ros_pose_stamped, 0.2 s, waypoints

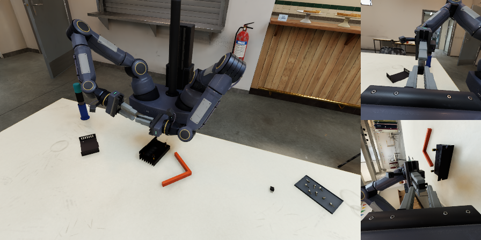R 428 -18 920, 0 93 -36, 1 -36 -93, 28. L 430 15 909, 1 -100 4, -100 -1 -1, 13. Base. Camera 1065 396 1420, -78 -24 -57, -33 94 6
right_pose: {position: {x: 0.4278, y: -0.0181, z: 0.9198}, orientation: {x: -0.825, y: -0.002, z: -0.003, w: 0.566}}
right_gripper: {position: 0.0281}
left_pose: {position: {x: 0.4300, y: 0.0150, z: 0.9086}, orientation: {x: 0.489, y: -0.490, z: 0.514, w: 0.507}}
left_gripper: {position: 0.0134}
base: {forward: 0.0000, left: 0.0000, turn_left: 0.000}

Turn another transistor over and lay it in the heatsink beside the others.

right_pose: {position: {x: 0.4272, y: -0.0144, z: 0.9188}, orientation: {x: -0.825, y: -0.002, z: -0.003, w: 0.565}}
left_pose: {position: {x: 0.4301, y: 0.0149, z: 0.9085}, orientation: {x: 0.489, y: -0.490, z: 0.514, w: 0.507}}
left_gripper: {position: 0.0084}
